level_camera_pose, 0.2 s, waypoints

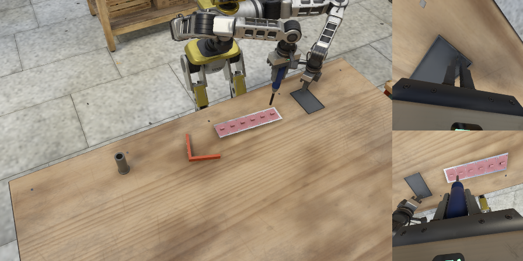R 327 852 904, 0 100 0, -94 0 -35, 32. L 533 1086 1075, 0 100 1, 60 0 80, 11. Base. Camera 1876, 0 80 60, 100 0 0
R582713476500600500406500465032 L633771519500600501560500580011 B500500500

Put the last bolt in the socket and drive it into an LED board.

R582713476500600500406500465000 L633772519
